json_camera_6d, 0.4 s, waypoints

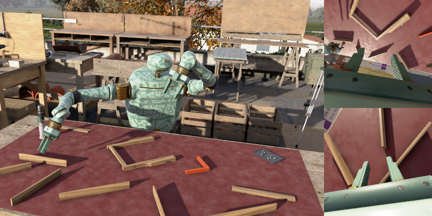R -612 214 1556, -39 90 -21, -60 -8 79, 40. L 44 -75 1636, -47 88 2, 78 42 -46, 62. Base. Camera 826, 3 -94 -33
{"right": {"position": [-0.612, 0.214, 1.556], "rotation": [-0.693, -0.438, -0.573, -0.604, -0.082, 0.793], "gripper": 0.040}, "left": {"position": [0.044, -0.075, 1.636], "rotation": [0.416, 0.198, 0.888, 0.780, 0.425, -0.460], "gripper": 0.062}, "base": [0.000, 0.000, 0.000]}

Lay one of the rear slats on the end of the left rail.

{"right": {"position": [-0.667, 0.236, 1.546], "rotation": [-0.745, -0.495, -0.448, -0.496, -0.038, 0.867], "gripper": 0.040}, "left": {"position": [0.044, -0.075, 1.635], "rotation": [0.415, 0.197, 0.888, 0.780, 0.425, -0.459], "gripper": 0.062}, "base": [0.000, 0.000, 0.000]}
